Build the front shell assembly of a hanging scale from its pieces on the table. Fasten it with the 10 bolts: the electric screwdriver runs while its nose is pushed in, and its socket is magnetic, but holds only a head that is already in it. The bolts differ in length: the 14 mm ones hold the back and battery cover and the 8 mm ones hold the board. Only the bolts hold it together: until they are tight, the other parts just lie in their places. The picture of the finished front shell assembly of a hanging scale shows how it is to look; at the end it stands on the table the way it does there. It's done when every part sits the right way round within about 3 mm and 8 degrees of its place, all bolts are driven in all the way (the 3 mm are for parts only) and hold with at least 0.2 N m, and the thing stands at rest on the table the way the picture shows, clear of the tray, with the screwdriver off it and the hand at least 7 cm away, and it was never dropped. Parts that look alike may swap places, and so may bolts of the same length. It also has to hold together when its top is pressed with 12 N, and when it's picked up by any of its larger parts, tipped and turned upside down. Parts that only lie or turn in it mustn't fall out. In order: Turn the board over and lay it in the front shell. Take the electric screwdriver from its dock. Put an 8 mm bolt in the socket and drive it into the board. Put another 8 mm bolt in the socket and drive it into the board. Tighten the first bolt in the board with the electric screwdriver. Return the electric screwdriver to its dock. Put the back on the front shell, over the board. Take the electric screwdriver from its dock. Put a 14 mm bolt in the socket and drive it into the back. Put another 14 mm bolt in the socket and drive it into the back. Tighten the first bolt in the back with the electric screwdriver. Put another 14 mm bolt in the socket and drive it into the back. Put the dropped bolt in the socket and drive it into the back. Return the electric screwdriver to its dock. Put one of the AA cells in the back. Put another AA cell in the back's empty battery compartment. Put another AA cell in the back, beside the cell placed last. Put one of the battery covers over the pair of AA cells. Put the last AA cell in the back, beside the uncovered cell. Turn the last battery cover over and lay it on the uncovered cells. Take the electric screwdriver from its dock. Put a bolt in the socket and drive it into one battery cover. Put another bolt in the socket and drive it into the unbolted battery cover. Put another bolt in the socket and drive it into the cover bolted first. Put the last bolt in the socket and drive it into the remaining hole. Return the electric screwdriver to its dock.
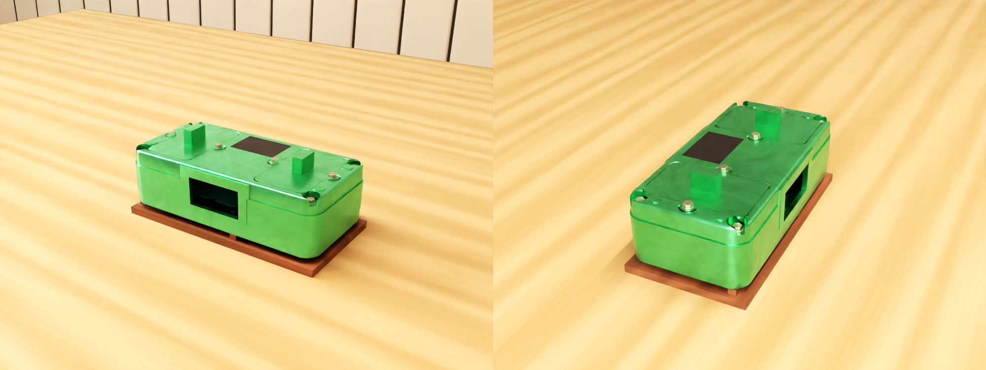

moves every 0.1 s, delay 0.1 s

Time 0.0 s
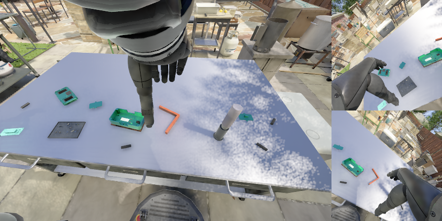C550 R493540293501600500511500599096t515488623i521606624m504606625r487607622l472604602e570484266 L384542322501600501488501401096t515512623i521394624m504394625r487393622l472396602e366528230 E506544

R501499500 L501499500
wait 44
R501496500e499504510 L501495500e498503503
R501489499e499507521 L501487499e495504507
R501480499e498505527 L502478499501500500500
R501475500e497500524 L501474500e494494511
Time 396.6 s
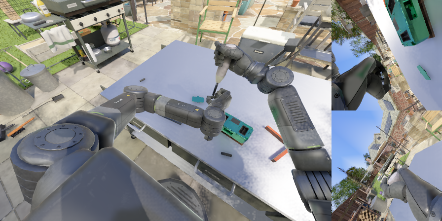C553 R538555357401489512512496599000t536564603i520535574m505534574r491529570l479527569e590591255 L551606350483531593401494484000t518459606i519447608m507456565r490458558l478459553e466591335 E536550

Rm499507477
hold
hold
hold
hold
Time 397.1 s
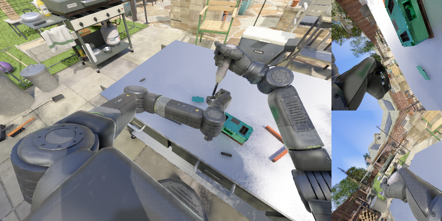C552 R538555357401489512512496599000t536564603i520535574m505534574r491529570l479527569e590591254 L551607350483531593401494484000t518459606i519447608m507456565r490458558l478459553e466591335 E536550

Ri500509478
hold
L499498499
L498498499t500498498i500502499
Lt500499500i500501500
Lt500501500i500499500
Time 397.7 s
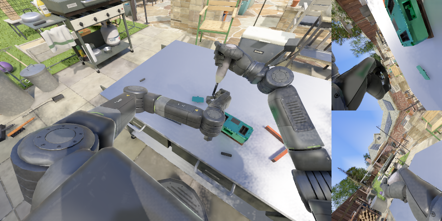C553 R538555357401489512512496599000t536564603i520535574m505534574r491529570l479527569e590591254 L551607350483531593401494484000t518459606i519446608m507456565r490458558l478459553e465591335 E536550

Rt498510494 Lt500502500i500498500
Lt500503500i500497500
Lt500505500i499495500m500500502r500500502l500501501
Rt498510493 L500499499m500501505r500502503l500501504
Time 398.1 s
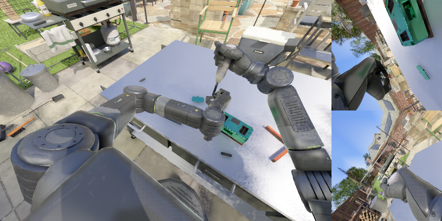C553 R538555357401489512512496599000t536564603i520535574m505534574r491529570l479527569e590591255 L551607350483531593401494484000t518461606i519445608m507456565r490458558l478459553e465591335 E536550

Lt500503500m500500506r500502504
Lm499500505r500502503l501501504
Lm499501503r500500502l501501503
Lm500500502r500500502
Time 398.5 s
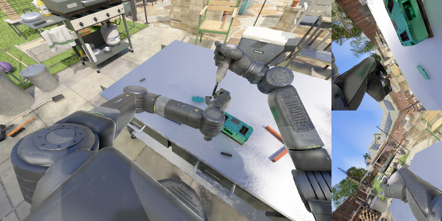C553 R538555357401489512512496599000t536564602i520535574m505534574r491529570l479527569e590591254 L551607350483531593401494484002t518465606i518441608m506456572r490461563l479461558e465591335 E536550

Lm500500502r500500502
Lr500500502
hold
Lr500499501
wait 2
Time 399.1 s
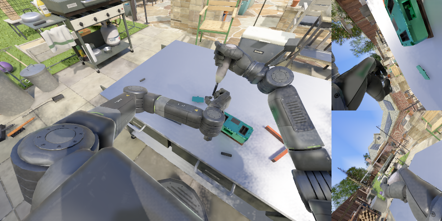C553 R538555357401489512512496599000t536564602i520535574m505534574r491529570l479527569e590591254 L551607350483531593401494484002t518465606i518440608m506457574r490460566l479461559e465591335 E536550

hold
Rm500507477
hold
hold
hold
hold
Rm499507477
Rt497510494
hold
hold
hold
Rm498507477
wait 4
R500495499r499510476 L500500498
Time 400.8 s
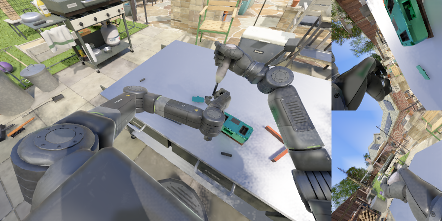C553 R538555357401489512512496599000t536564603i520535574m505534574r491529570l479527569e590591254 L551607350483531593401494484002t518465606i518440608m506457574r490460566l479461559e465591335 E536550

R499491500e503492502 L500502496e502498500
R499485502 L499501489500499500500
R500481505 L498495480500496501500
R500478509t498510494 L493493478498493500500t500499500i500501500
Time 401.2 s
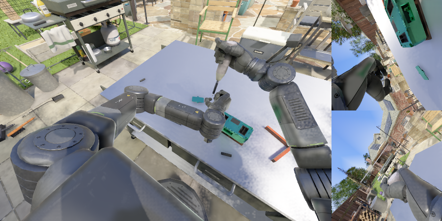C552 R538552358401489512512496599000t536564603i520535574m505534574r491529570l479527569e591589255 L551607348482531593402494483002t518465606i518440608m506457574r490460566l479461559e466591335 E536550

R500474514 L485493485495491499500
R499476515m499507477r498510476 L479500498489493496500
R498482512 L479510509482498492500
R498490507 L481516516478502489500
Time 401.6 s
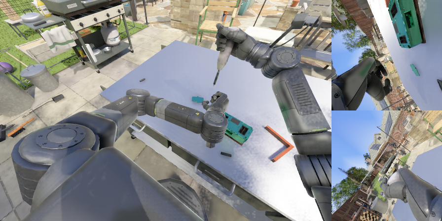C552 R538543364401489511512496599000t536564603i520535574m505534574r491529570l479527569e588581261 L544607344475542587403495474001t518465606i518441608m506457574r490460566l479461559e467593333 E536550

R499494502 L484516517476504487500
L487515516476504486500
L489516514476504486500e454492500
R501500496 L492517513476504487500
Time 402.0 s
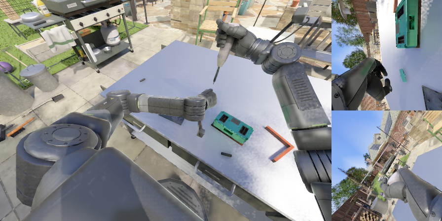C552 R538542365401489512512496599000t536564603i520535574m505534574r491529570l479527569e588579263 L539615350489572569402504479001t518465606i518441608m506457574r490460566l479461559e449594334 E536550

R501505493 L495517511475504487500
R502513487501500498500 L498518510475504487500
R505522479503500498500e509522482 L500519508476504486500
R507530472504500498500 L503520507476504486500
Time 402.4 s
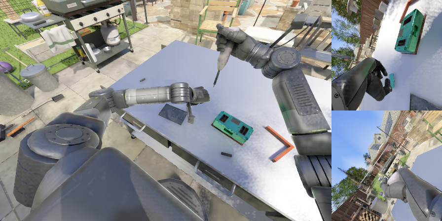C553 R539546362401490512512495599000t536564603i520535574m505534574r491529570l479527569e589582261 L538623354506591540403515481001t518465606i518441608m506457574r490460566l479461559e435591333 E536550

R507536467505500498500 L507519504476505486500
R507538464505500498500 L510519502476505487500
R507539462505500498500e505535464 L512519500476504487500
R508535463505499498500 L512517499479503488500
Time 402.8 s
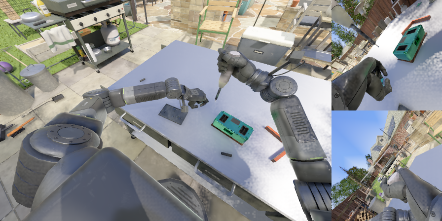C552 R541559351401491512513490599000t536564603i520535574m505534574r491529570l479527569e592596249 L541631354523597511405525481001t518465606i518441608m506457574r490460566l479461559e430590332 E536550

R508532466505499497500 L512514498482503490500
R507526474504499498500i500509478 L509510497487502492500
R504517482 L506506497491501495500
R501509489501499499500 L503503498495500497500
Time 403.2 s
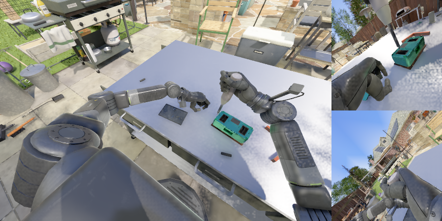C552 R544574338401492511513483598000t536564603i520535574m505534574r491529570l479527569e592607236 L546637354537592484408533477001t518465606i518441608m506457574r490460566l479461559e433593331 E536550

R500502494
hold
R500498499501500499500
R500498499
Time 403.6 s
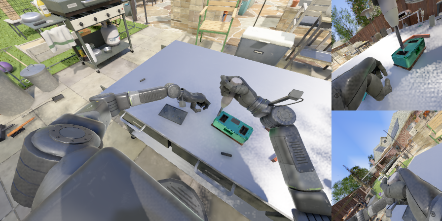C552 R544576336401492511512483598000t536564603i520535574m505534574r491529570l479527569e591609233 L547638353538590481409534476001t518465606i518441608m506457574r490460566l479461559e434595330 E536550

hold
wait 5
Rm500507477
hold
Rl499513475
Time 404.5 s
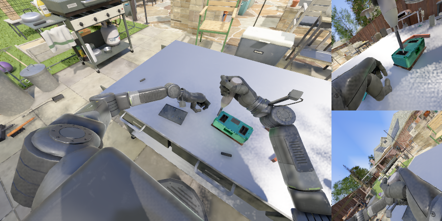C552 R544576336401492511512482598000t536564603i520535573m506534574r491529570l479527569e591610233 L547638353538590481409534476001t518465606i518441608m506457574r490460566l479461559e434595330 E536550

Rm499507477
hold
hold
hold
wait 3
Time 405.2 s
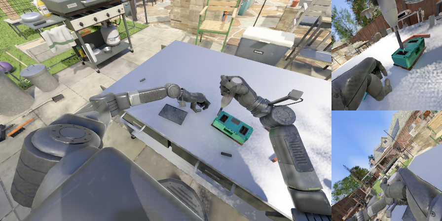C552 R544576336401492511512482598000t536564603i520535573m506534574r491529570l479527569e591610233 L547638353538590481409534476001t518465606i518441608m506457574r490460566l479461559e434595330 E536550

hold
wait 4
R501499498
R501502498t497511493m498507477
R501504497
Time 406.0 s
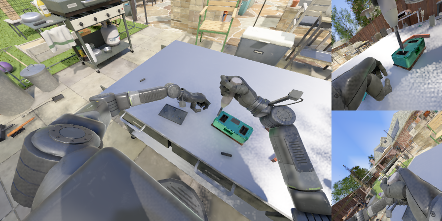C552 R544576336401492511512482598000t536564603i520535573m506534574r491529570l479527569e591610233 L547638353538590481409534476001t518465606i518441608m506457574r490460566l479461559e434595330 E536550

R500504497l499513476
R500504497
R500504498m499507477
R500504498
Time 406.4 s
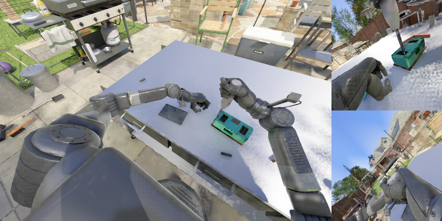C552 R544578336401492511512482598000t536564603i520535574m505534574r491529570l479527569e590611232 L547638353538590481409534476001t518465606i518441608m506457574r490460566l479461559e434595330 E536550

R500503498
R500502498
hold
hold
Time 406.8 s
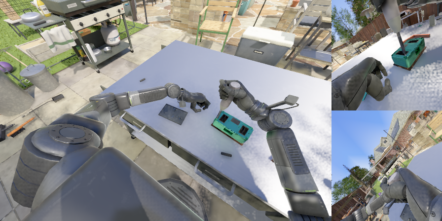C552 R544580335401492511512482598000t536564603i520535573m505534574r491529570l479527569e590612232 L547638353538590481409534476001t518465606i518441608m506457574r490460566l479461559e434595330 E536550

hold
hold
hold
hold
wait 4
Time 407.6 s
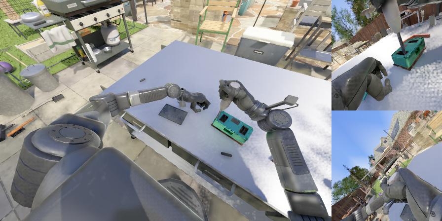C552 R544580335401492511512482598000t536564603i520535573m505534574r491529570l479527569e590612232 L547638353538590481409534476001t518465606i518441608m506457574r490460566l479461559e434595330 E536550

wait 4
Rt498511493
hold
hold
Ri501509478m500507477
hold
hold
Rm499507477
R501499499
R502501499
R502502499
R501502499i500509478
R501501499
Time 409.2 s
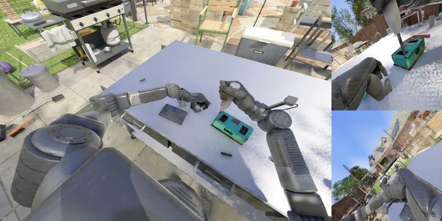C552 R545581335401492511512482598000t536564603i520535573m506534574r491529570l479527569e589612232 L547638353538590481409534476001t518465606i518441608m506457574r490460566l479461559e434595330 E536550

R501501498
R500501498l498513476
hold
R500500499
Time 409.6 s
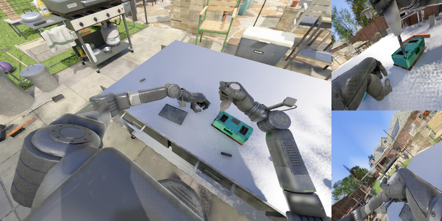C552 R545582335401492511512482598000t536564603i520535573m506534574r491529570l479527569e589612232 L547638353538590481409534476001t518465606i518441608m506457574r490460566l479461559e434595330 E536550

R500501499
R500498499
Rm498507477l499513476
hold
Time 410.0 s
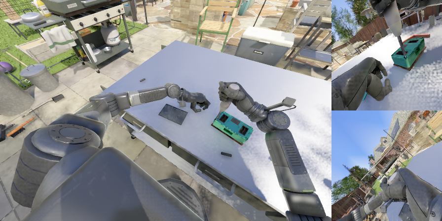C552 R545582336401493511512482598000t536564603i520535573m506534574r491529570l479527569e589612232 L547638353538590481409534476001t518465606i518441608m506457574r490460566l479461559e434595331 E536550

hold
hold
Rm499507477
hold
Rt497511492
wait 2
R500499499
R500500499
Rt498510494
R500501499
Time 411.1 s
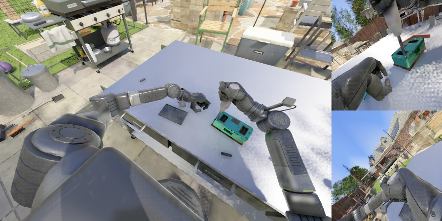C552 R545582336401493511512482598000t536565602i520535573m505534574r491529570l479527569e589612232 L547638353538590481409534476001t518465606i518441608m506457574r490460566l479461559e434595331 E536550

hold
R500502500
hold
hold
R500500498
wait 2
Rt497510494
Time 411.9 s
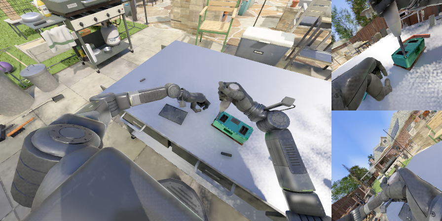C552 R545583336401493511512482598000t536564603i520535573m505534574r491529570l479527569e589612232 L547638354538590481409534476001t518465606i518441608m506457574r490460566l479461559e434595331 E536550

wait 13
Rl499513477
hold
hold
hold
Rt498510494
hold
Rm500507477
hold
hold
Rm499507477
R501501499
R501502499
hold
R501502500
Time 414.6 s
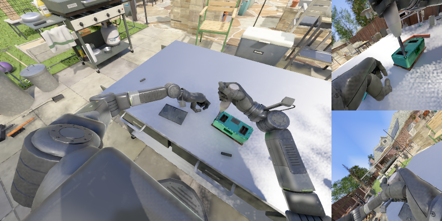C552 R545583336401493511512482598000t537564603i520535573m506534574r491529570l479527569e589612233 L547638354538590481409534476001t518465606i518441608m506457574r490460566l479461559e434595331 E536550

R501502500t497510493
R501502500
R501503499
hold
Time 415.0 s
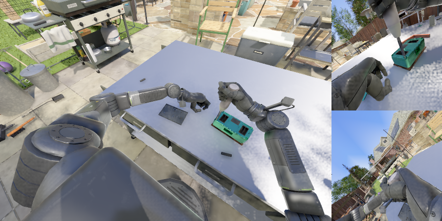C552 R545583337401493511512482598000t536564602i520535573m506534574r491529570l479527569e588612233 L547638354538590481409534476001t518465606i518441608m506457574r490460566l479461559e434595331 E536550

R501503500m498507477
R501503500
R500503499
R500503498
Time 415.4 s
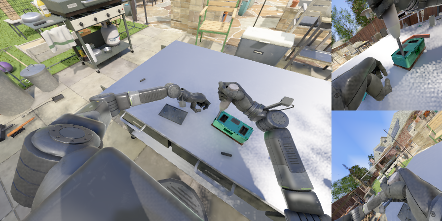C552 R545584337401494511512482598000t536564602i520535573m505534574r491529570l479527569e588612233 L547638354538590481409534476001t518465606i518441608m506457574r490460566l479461559e434595331 E536550

hold
hold
Rm499507477
Rl498513477
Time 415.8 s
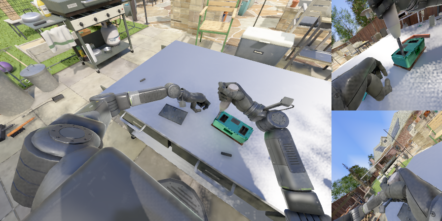C552 R545584337401494511512481598000t536564602i520535573m505534574r491529570l479527569e588612233 L547638354538590481409534476001t518465606i518441608m506457574r490460566l479461559e434595331 E536550

hold
hold
hold
hold
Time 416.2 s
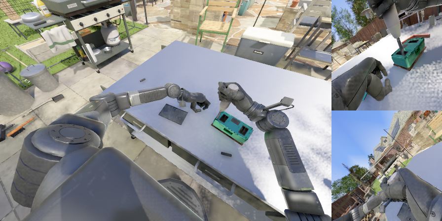C552 R545584337401494511512481598000t536564602i520535573m505534574r491529570l479527569e588612233 L547638354538590481409534476001t518465606i518441608m506457574r490460566l479461559e434595331 E536550

hold
hold
hold
Rl499513477
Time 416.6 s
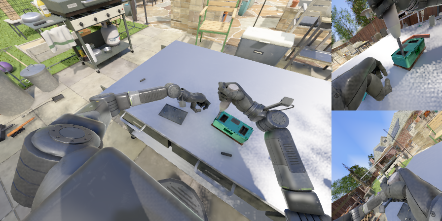C552 R545584337401494511512481598000t536564602i520535573m505534574r491529570l479527569e588612233 L547638354538590481409534476001t518465606i518441608m506457574r490460566l479461559e434595331 E536550

hold
hold
hold
hold
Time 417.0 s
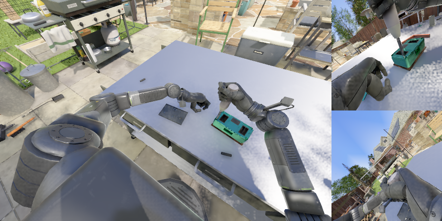C552 R545584337401494511512481598000t536564602i520535573m505534574r491529570l479527569e588612233 L547638354538590481409534476001t518465606i518441608m506457574r490460566l479461559e434595331 E536550

hold
hold
hold
hold
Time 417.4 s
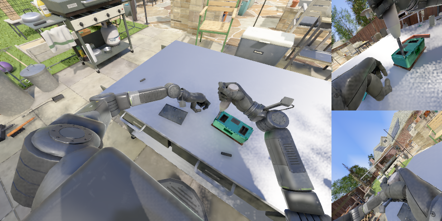C552 R545584337401494511512481598000t536564602i520535573m505534574r491529570l479527569e588612233 L547638354538590481409534476001t518465606i518441608m506457574r490460566l479461559e434595331 E536550

hold
hold
hold
hold
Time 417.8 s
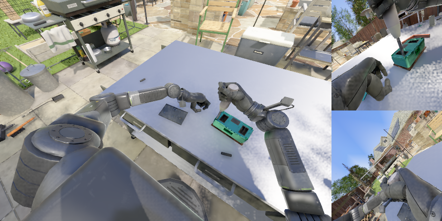C552 R545584337401494511512481598000t536564602i520535573m505534573r491529570l479527569e588612233 L547638354538590481409534476001t518465606i518441608m506457574r490460566l479461559e434595331 E536550

R500503499
R500504498
hold
R500505498
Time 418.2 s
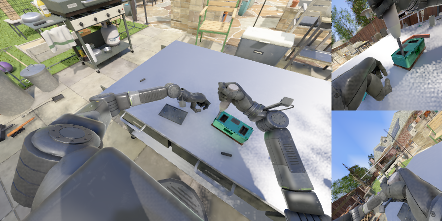C552 R545584337401494511512481598000t536564602i520535573m505534573r491529570l479527569e588612233 L547638354538590481409534476001t518465606i518441608m506457574r490460566l479461559e434595331 E536550

R500505499
R500506499
R500507499
R500507499
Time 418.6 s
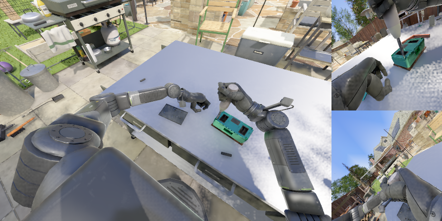C552 R545584337401495511511481598000t536564602i520535573m505534573r491529570l479527569e589612233 L547638354538590482409534476001t518465606i518441608m506457574r490460566l479461559e434595331 E536550

R500507499
R500507499
hold
hold
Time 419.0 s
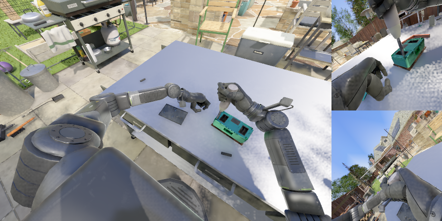C552 R544584337401496511511481597000t536564602i520535573m505534573r491529570l479527569e589612233 L547638354538590482409534476001t518465606i518441608m506457574r490460566l479461559e434595331 E536550

R501507499
hold
Rm500507477
hold
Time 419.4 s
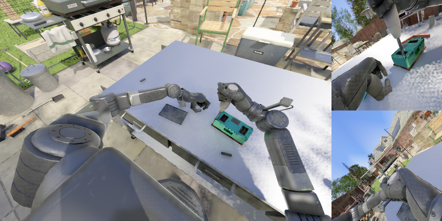C552 R544584336401496511511481597000t536564602i520535573m505534573r491529570l479527569e589612233 L547638354538590481409534476001t518465606i518441608m506457574r490460566l479461559e434595331 E536550

hold
hold
Rm499507477
hold
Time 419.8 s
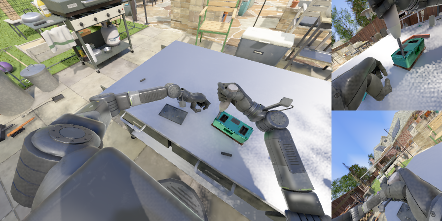C552 R544584336401496511511481597000t536564602i520535573m506534573r491529570l479527569e589612233 L547638354538590482409534476001t518465606i518441608m506457574r490460566l479461559e434595331 E536550

hold
hold
hold
hold
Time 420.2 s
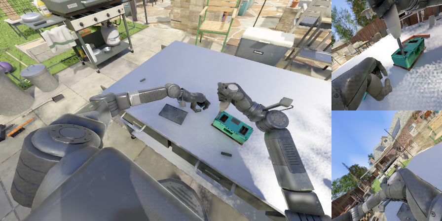C552 R544584336401496511511481597000t536564602i520535573m506534573r491529570l479527569e589612233 L547638354538590482409534476001t518465606i518441608m506457574r490460566l479461559e434595331 E536550

hold
hold
hold
hold
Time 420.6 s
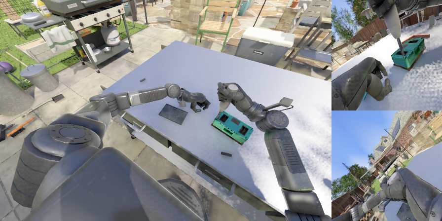C552 R544584336401496511511481597000t536564602i520535573m506534573r491529570l479527569e589612233 L547638354538590482409534476001t518465606i518441608m506457574r490460566l479461559e434595331 E536550

hold
Rm498507477
hold
hold
